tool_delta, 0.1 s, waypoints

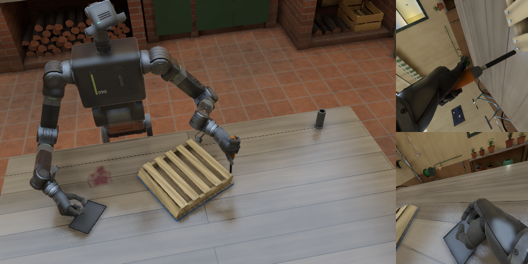R -526 1357 1011, 80 58 14, 16 0 -99, 2, tips 18 35 106, 18 60 108, 6 43 74, -10 40 66, -22 39 59. L 143 1201 1178, 95 32 6, -4 -7 100, 0, tips 65 -96 79, 21 -30 71, 6 -28 60, -11 -27 53, -27 -33 62. Base. Camera 1415, -3 68 73, 100 4 0

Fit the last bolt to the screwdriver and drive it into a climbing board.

R500499499500499499500t500500500i501499500m500500500r500500499l501500499 L505496500500501500500t499501501i500501497m500497499r500499498l500499497 B500500500
